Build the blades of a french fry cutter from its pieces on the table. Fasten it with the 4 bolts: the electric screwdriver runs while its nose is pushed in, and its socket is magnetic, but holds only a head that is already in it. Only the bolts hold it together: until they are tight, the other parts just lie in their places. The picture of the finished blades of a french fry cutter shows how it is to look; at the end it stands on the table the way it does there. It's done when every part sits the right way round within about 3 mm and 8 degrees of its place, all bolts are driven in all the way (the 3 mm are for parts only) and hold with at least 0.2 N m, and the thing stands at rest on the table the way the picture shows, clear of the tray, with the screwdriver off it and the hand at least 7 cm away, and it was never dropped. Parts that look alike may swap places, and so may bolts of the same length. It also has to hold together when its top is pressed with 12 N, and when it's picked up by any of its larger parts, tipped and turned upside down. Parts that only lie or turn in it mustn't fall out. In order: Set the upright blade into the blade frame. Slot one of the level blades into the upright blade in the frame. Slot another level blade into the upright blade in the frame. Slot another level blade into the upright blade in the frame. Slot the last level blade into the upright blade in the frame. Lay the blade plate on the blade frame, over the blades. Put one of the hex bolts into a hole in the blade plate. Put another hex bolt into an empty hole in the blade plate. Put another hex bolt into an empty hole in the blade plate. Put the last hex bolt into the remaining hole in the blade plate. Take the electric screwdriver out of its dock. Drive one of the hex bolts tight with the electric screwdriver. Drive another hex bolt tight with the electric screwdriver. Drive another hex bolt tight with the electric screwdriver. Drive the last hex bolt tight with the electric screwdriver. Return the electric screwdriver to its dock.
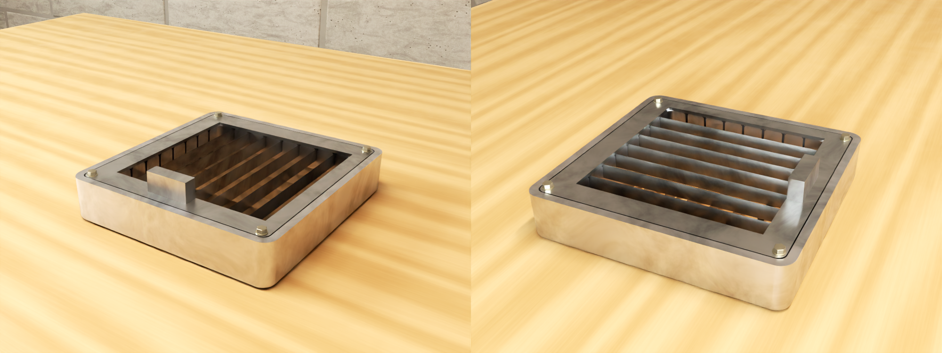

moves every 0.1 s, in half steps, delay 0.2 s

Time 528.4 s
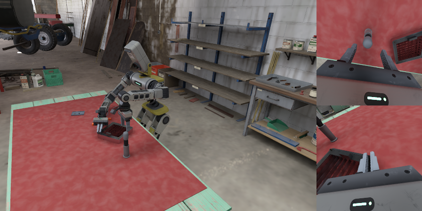C525 R393715589505540408400500494008e389695712 L453675539500600500447500585070e511627580

hold
R500508498502500500514
R500508498502500500509
hold
hold
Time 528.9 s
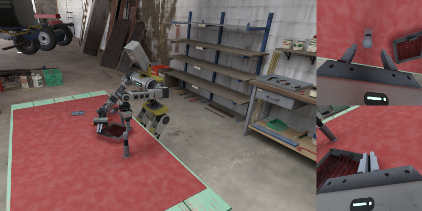C525 R394715589506540408400500494020e395700711 L453674539500600500447500585070e511627580

hold
hold
R501504504
R499492508
R499478516
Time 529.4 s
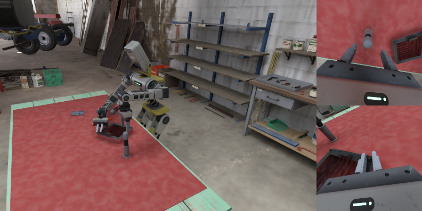C525 R393715589505540408400500494017e395700711 L453675539500600500447500585070e511627580

R498470535
R499474549
R496480545
R497486531
R499494514
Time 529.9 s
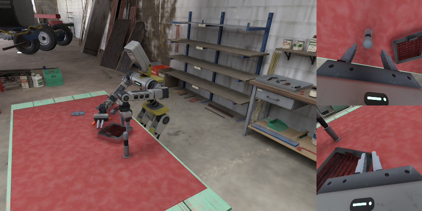C525 R393710598505541409400500494017e393701717 L452675539500600500447500585070e511627580

hold
hold
R500500500
hold
hold
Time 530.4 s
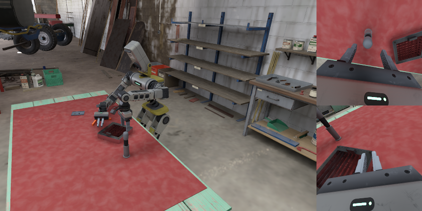C525 R393708600505541409400500494017e392702721 L452675539500600500447500585070e511627580

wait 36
R500490500503504493500
R500480500506506487500
R495472507511510480500
R487470517515514473500
R474478533518520466500
R461494552521524462509
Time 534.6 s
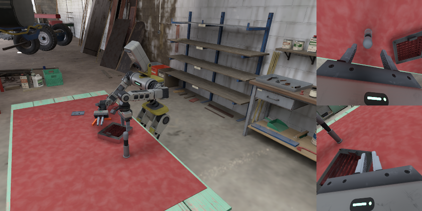C525 R392705601505544410400509499017e392701720 L452675539500600500447500585070e511627580

R449502564525526459500
R439502570525530457500
R440500572527534457500
R442500573527536457500
R440498572527540459500
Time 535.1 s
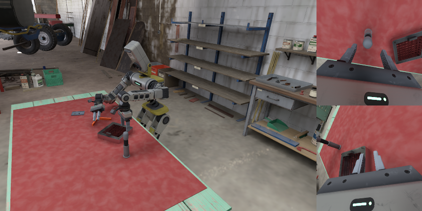C525 R381702616504560420413542526026e388700725 L452675539500600500447500585070e511627580

R438500570527542460500
R439502568526542463500
R441504566526542465500
R441506568527544469500
R443506567527546471500
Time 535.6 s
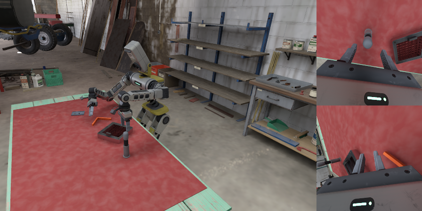C525 R365702635504576435451558565026e383696731 L452675539500600500447500585070e511627580

R443510565525550471500
R445514565526550473500
R447516567526550477500e491488506
R449518566525552479500e488484512
R449520564525554479500e482474522
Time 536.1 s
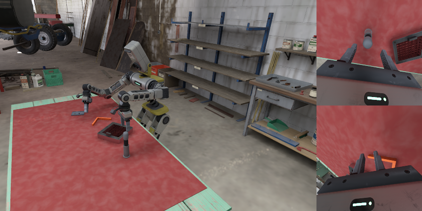C525 R349704654503589454503546589026e378691734 L452675539500600500447500585070e511627580

R445520565525554483500e478468522
R447520567526554485500e480468522
R449518566524554487500e481468520
R449518564523556492500e483468517
R449518564523556494500
